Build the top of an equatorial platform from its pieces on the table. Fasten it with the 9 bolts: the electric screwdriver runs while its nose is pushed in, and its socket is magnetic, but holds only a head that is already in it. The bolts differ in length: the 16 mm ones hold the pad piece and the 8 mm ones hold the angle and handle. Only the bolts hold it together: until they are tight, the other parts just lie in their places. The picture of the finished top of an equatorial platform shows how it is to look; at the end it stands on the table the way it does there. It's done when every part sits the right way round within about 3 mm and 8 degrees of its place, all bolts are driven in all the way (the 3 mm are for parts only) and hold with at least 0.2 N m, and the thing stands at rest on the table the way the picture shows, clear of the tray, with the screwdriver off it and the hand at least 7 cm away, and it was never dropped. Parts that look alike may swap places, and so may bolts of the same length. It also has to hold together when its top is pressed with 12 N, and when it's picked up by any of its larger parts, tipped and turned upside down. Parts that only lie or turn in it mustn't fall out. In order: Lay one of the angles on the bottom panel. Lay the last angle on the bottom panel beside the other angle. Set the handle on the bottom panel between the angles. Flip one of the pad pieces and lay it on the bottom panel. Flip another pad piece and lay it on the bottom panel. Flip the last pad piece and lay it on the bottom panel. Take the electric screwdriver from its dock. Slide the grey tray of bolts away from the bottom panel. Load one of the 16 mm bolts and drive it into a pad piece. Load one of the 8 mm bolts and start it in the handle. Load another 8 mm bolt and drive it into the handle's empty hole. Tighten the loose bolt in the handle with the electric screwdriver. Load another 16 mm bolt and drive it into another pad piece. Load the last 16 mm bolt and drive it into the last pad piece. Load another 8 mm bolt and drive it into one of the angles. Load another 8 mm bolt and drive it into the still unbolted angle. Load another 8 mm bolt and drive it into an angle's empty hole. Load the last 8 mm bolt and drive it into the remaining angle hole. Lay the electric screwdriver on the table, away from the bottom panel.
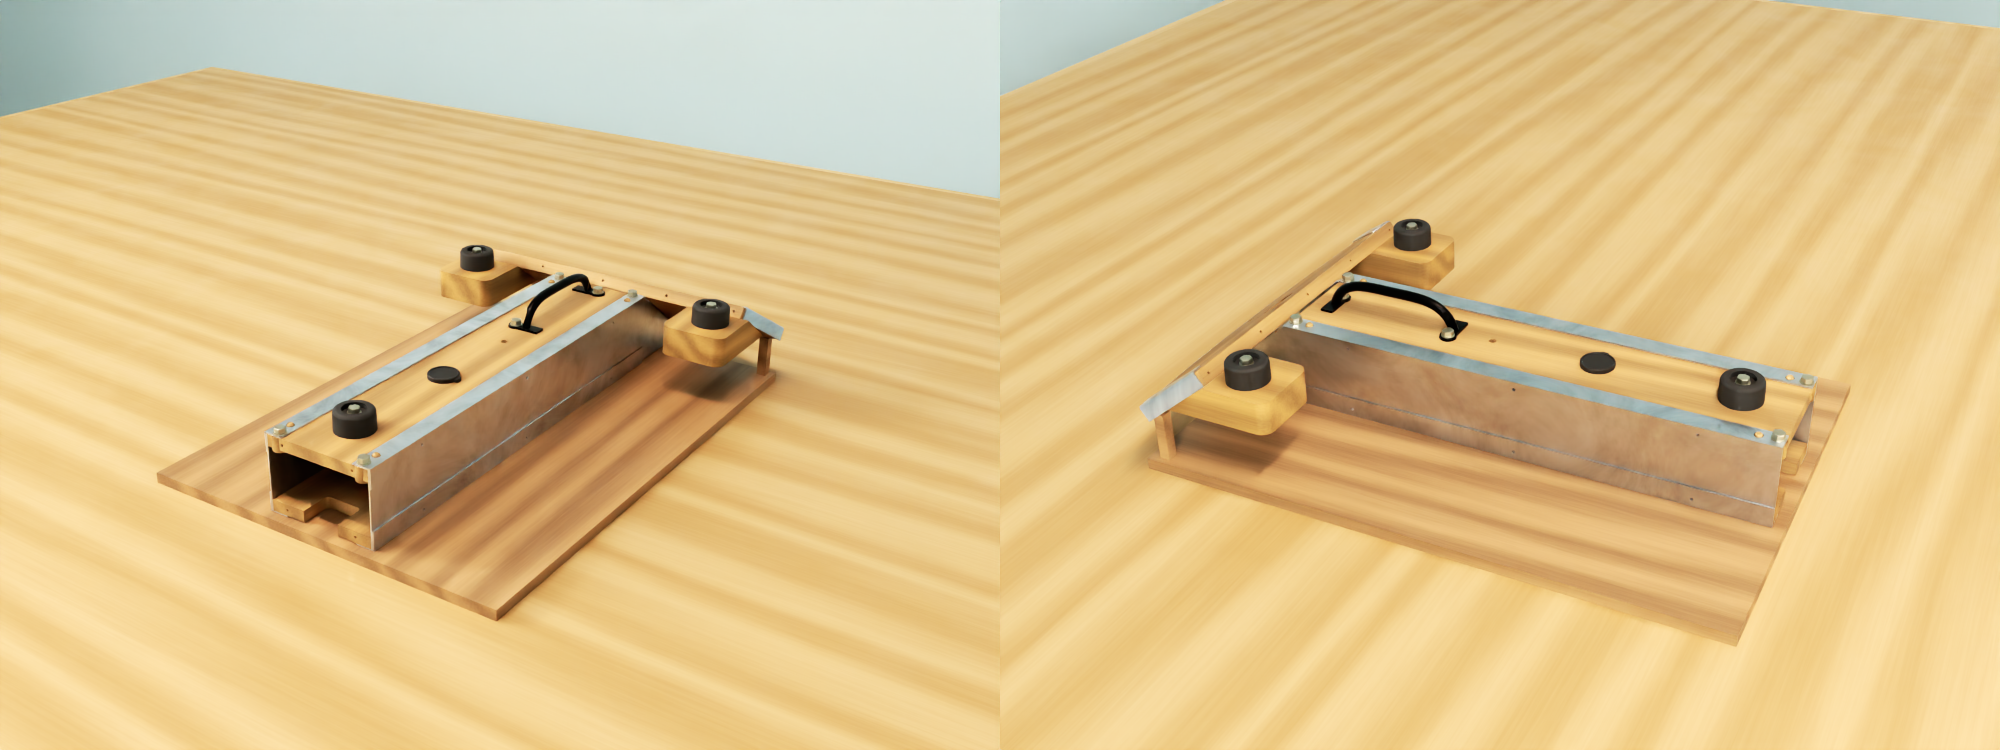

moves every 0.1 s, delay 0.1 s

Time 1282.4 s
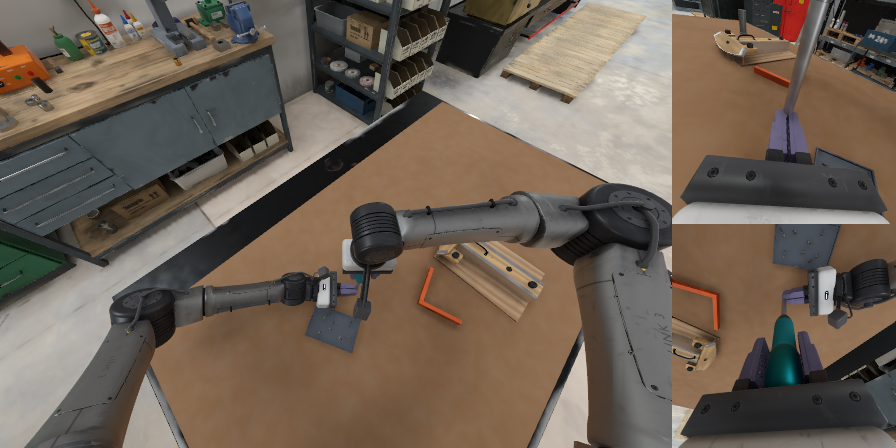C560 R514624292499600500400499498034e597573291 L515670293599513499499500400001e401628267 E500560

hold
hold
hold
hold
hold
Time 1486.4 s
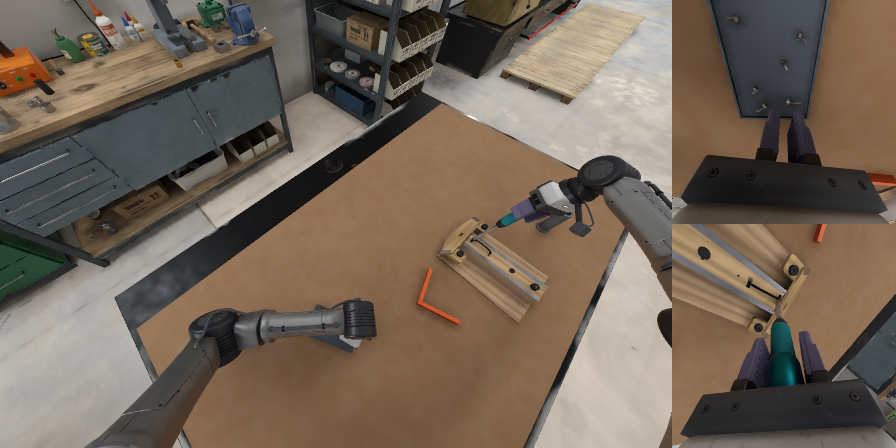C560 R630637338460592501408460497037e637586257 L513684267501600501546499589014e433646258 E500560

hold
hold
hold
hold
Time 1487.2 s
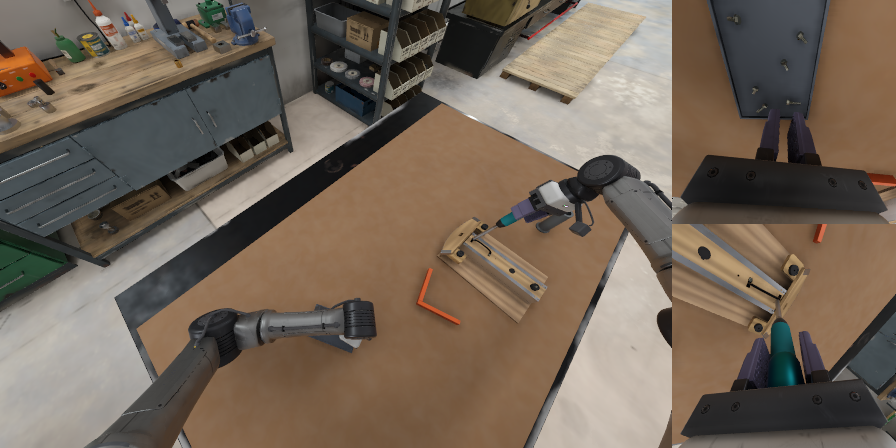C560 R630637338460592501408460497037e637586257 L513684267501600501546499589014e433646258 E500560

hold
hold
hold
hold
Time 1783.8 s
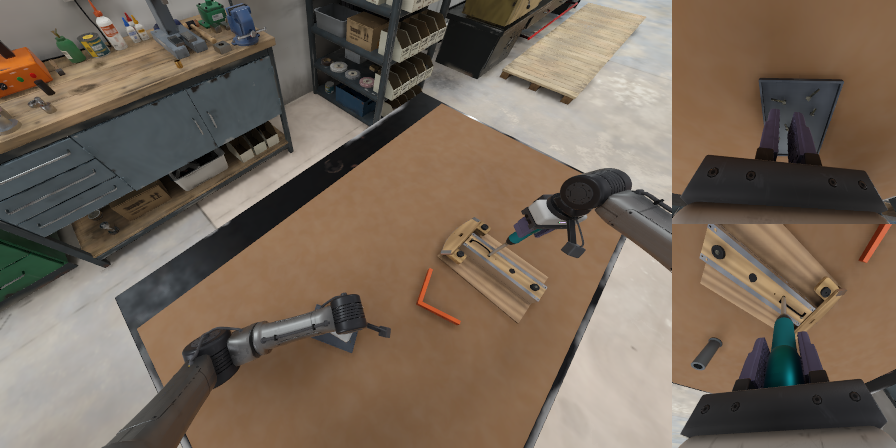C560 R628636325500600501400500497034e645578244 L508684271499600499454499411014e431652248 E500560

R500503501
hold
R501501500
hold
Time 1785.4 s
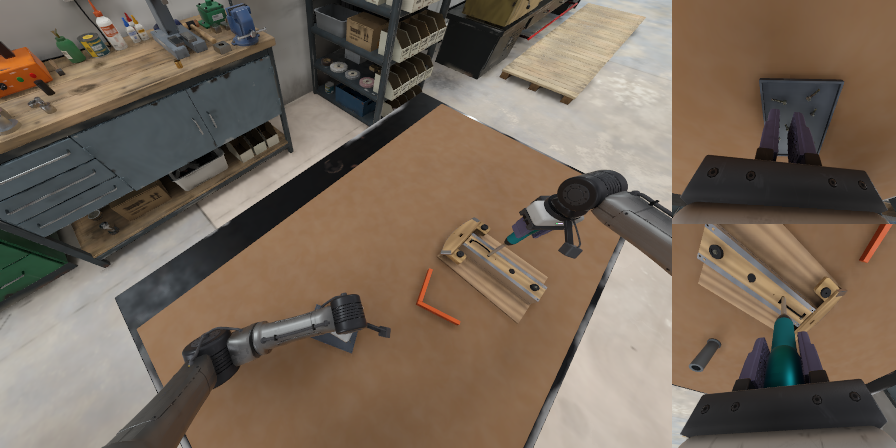C560 R628637325500600501400500497034e645579245 L509684271499600499454499411014e430652248 E500560

R501502500
R501503500
R501504500
R501504499
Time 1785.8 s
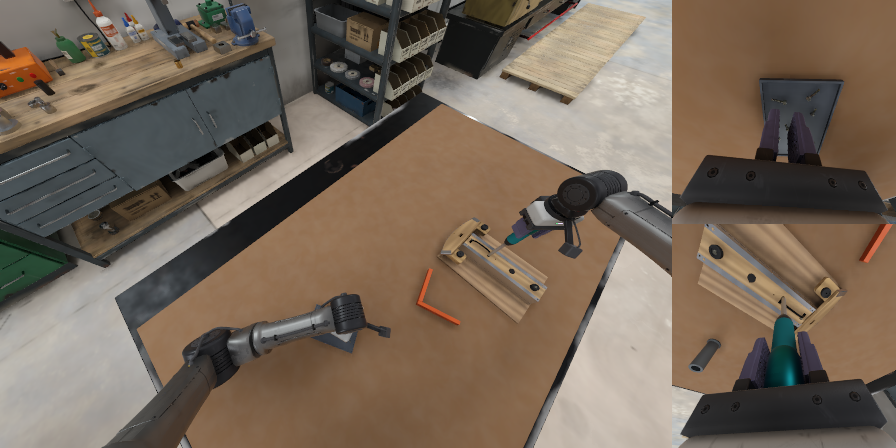C560 R628637325499600501400499497034e645579245 L509684271499600499454499411014e430652248 E500560

R501505499
hold
R500504500
hold
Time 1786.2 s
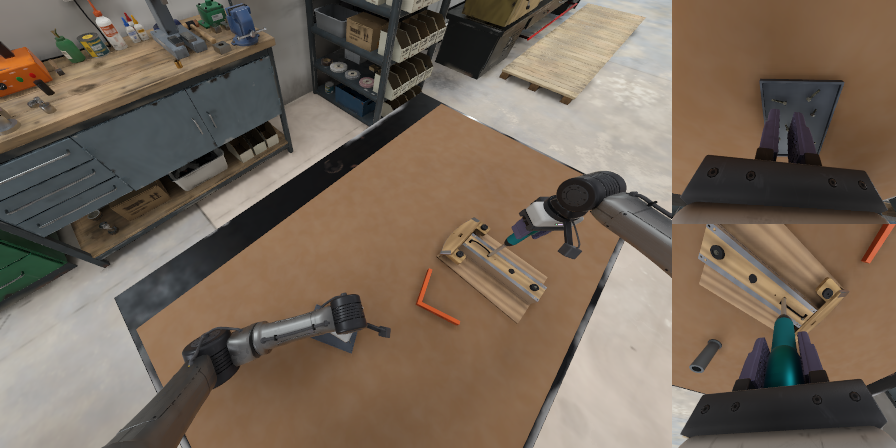C560 R628638325500600500400500497034e645579245 L509684271499600499454499411014e430652248 E500560

R499503500
R499501500
R500500499
hold
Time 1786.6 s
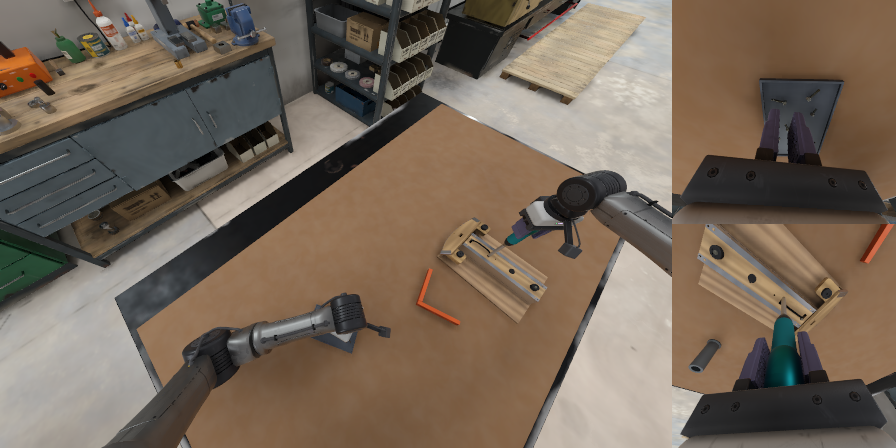C560 R628638325500600500400500497034e645579245 L508684271499600499454499411014e430652248 E500560

R501500500
hold
hold
hold
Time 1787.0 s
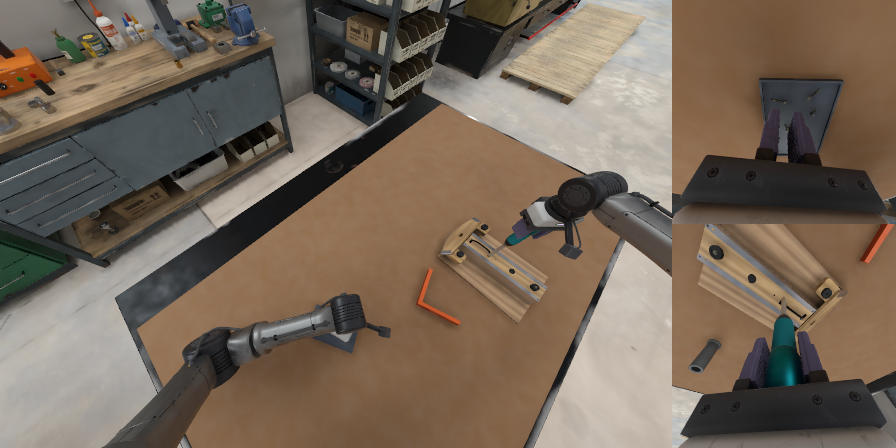C560 R628638325499600501400499497034e645579244 L508684271499600499454499411014e431652248 E500560

hold
hold
hold
hold
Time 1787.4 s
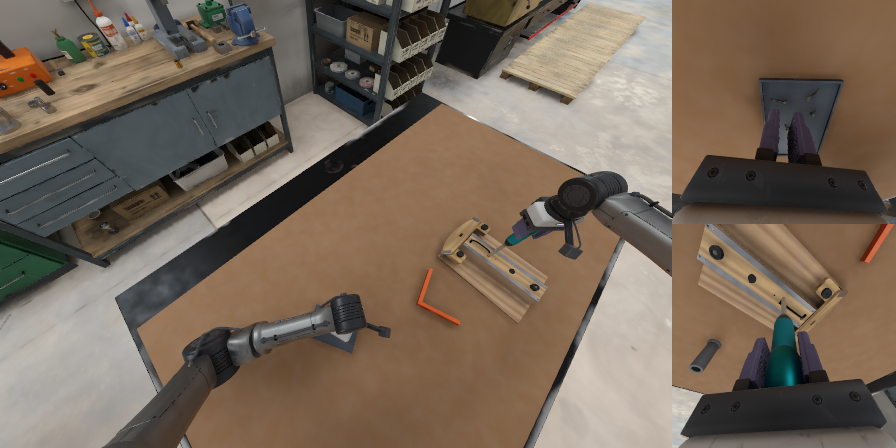C560 R628638325499600501400499497034e645579245 L508684271499600499454499411014e431652248 E500560

hold
hold
hold
hold
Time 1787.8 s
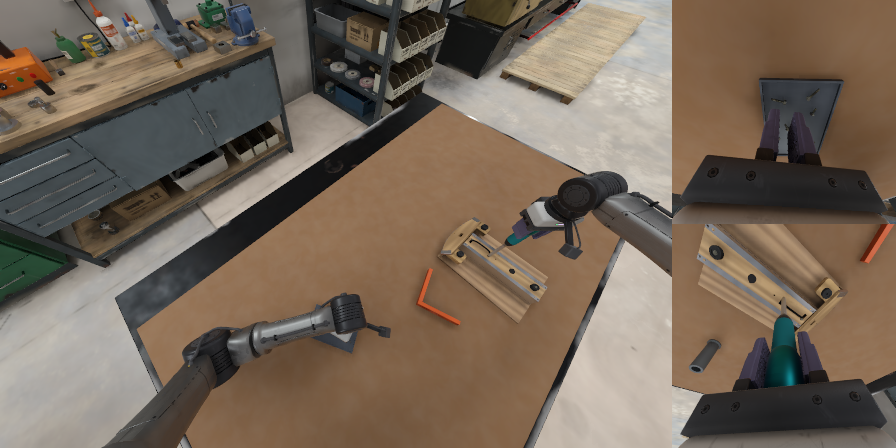C560 R628638325499600501400499497034e645579245 L508684271499600499454499411014e431652248 E500560

hold
R500500500
hold
R499500501
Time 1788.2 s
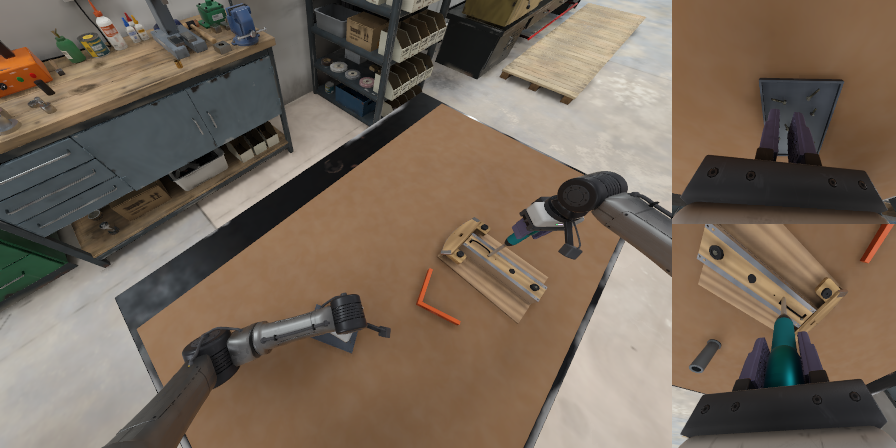C560 R628638325500600501400500497034e645579244 L508684271499600499454499411014e431652248 E500560

hold
R499501501
hold
R499503500
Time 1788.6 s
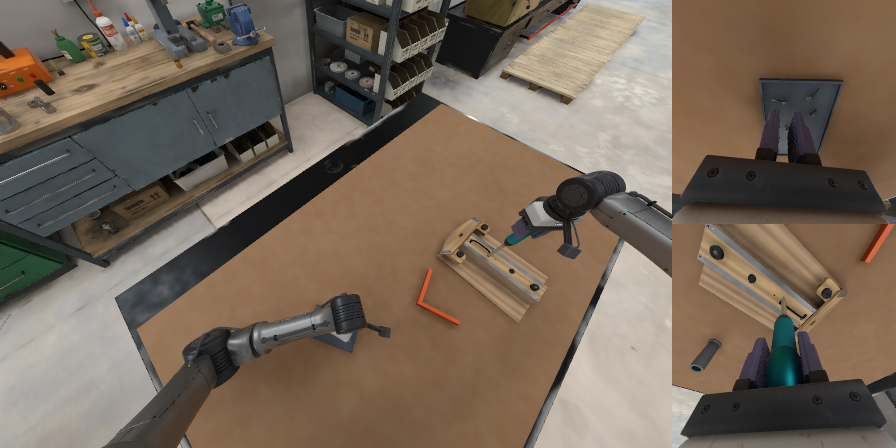C560 R628638325500600501400500497034e645579245 L509684271499600499454499411014e430652248 E500560

R499504500
R499504501
R499504501
R500505500
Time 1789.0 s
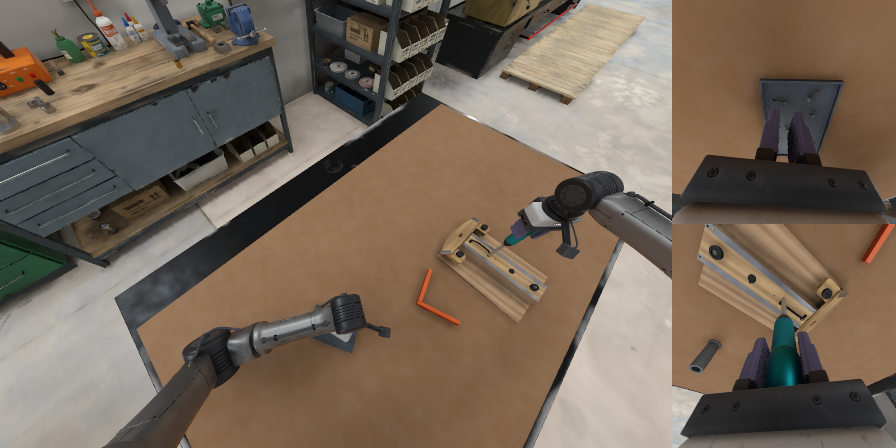C560 R628638325500600500400500497034e645579245 L509684271499600499454499411014e430652248 E500560

hold
hold
hold
R499504500
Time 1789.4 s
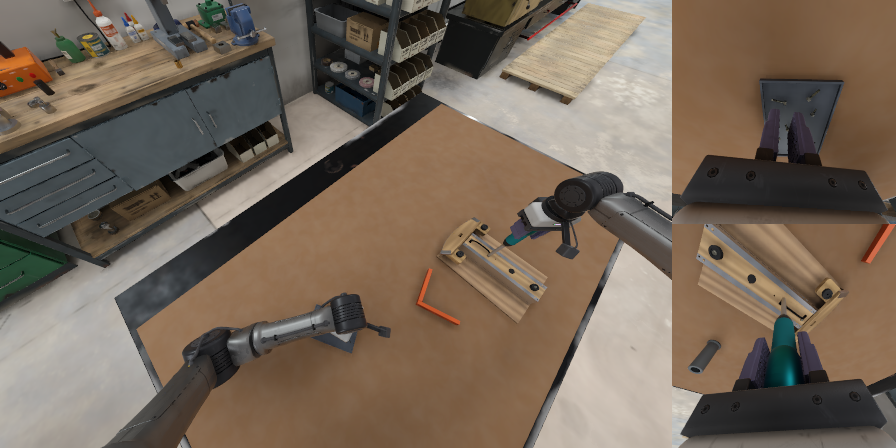C560 R628638325500600500400500497034e645579245 L509684271499600499454499411014e430652248 E500560

hold
hold
hold
hold
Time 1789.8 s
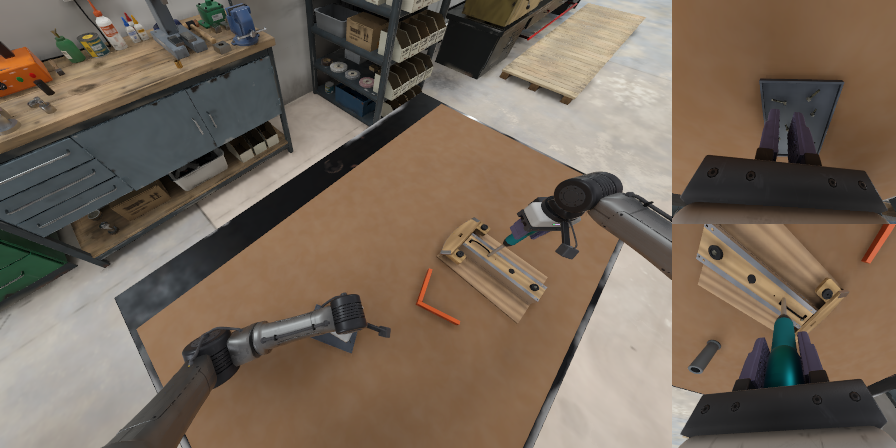C560 R628639325500600500400500497034e644579245 L509684271499600499454499411014e430652248 E500560

hold
hold
R500504500
hold
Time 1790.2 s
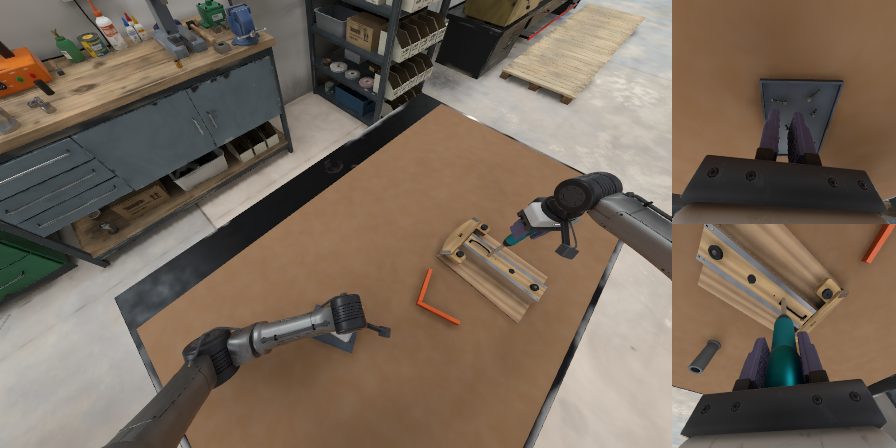C560 R628639325500600500400500497034e645579245 L509684271499600499454499411014e430652248 E500560

hold
Re500497500
R500504501
hold
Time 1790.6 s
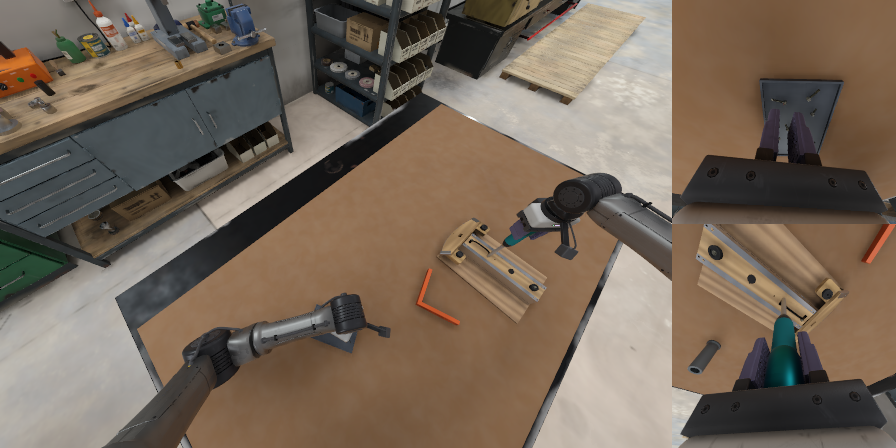C560 R628639325500600500400500497034e644579245 L509684271500600499454499411014e430652248 E500560

R499505501
hold
R499504500
hold
hold
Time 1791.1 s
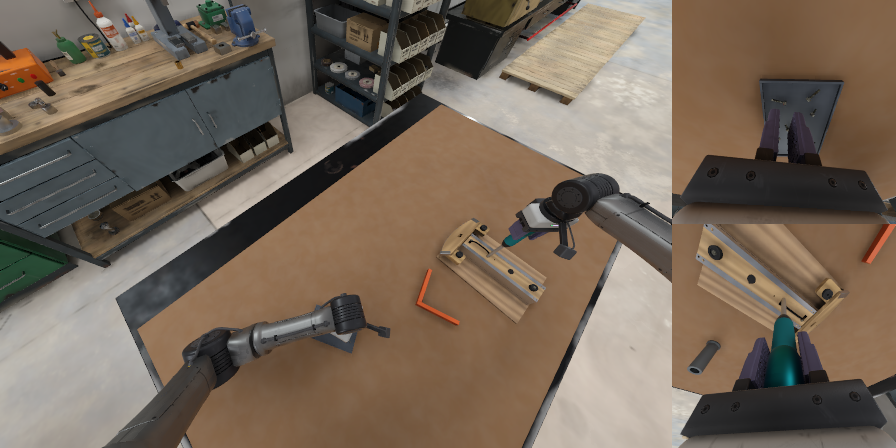C560 R629637322500600500400500499034e644577242 L508682269499600499453499412014e430649248 E500560

hold
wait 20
R499502500
R499500500
R497499500501500498500
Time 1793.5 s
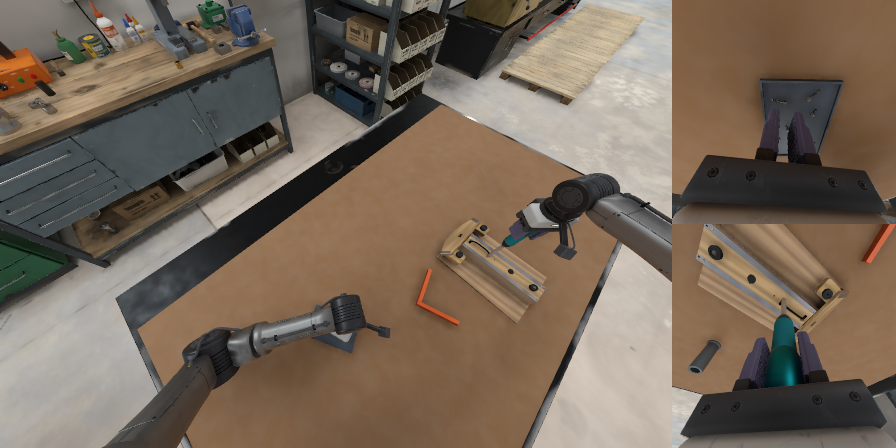C560 R629637322500600500400500499034e644577242 L508682269499600499453499412014e430649248 E500560

R493498500501500496500
R489499500501500492500
R485499501500500490500
R483499502499500489500
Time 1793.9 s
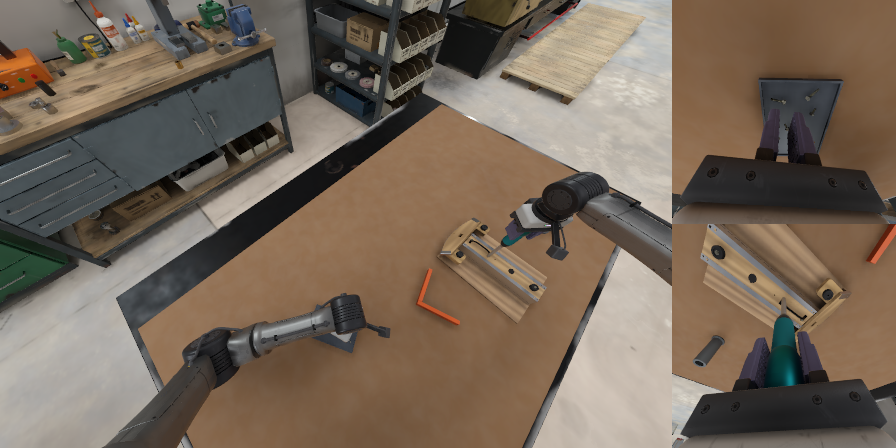C560 R625637322510600501401510499034e644577243 L508682269499600499453499412014e430649248 E500560

R483500502499500488500
R483501502499500489500
R483501502500500489500
R483502502500500489500
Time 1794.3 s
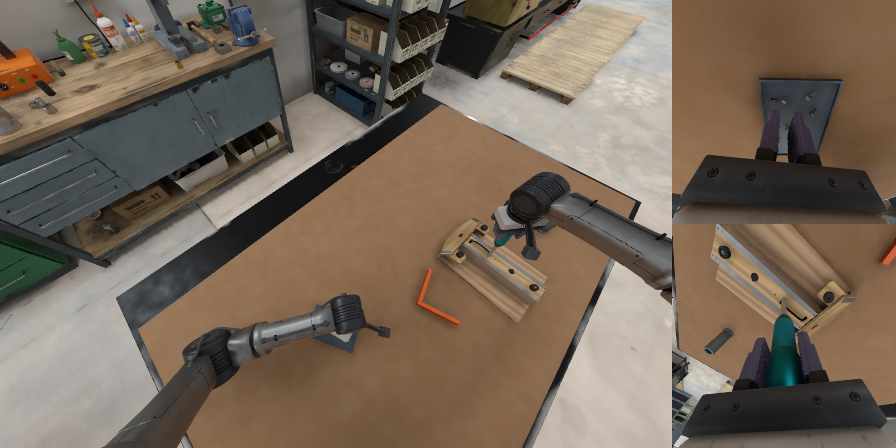C560 R617638323528596499404528499034e640578249 L508682269499600499453499412014e430649248 E500560

R484503502499500488500
R487503501499500490500
R491501501499500494500
R497497500
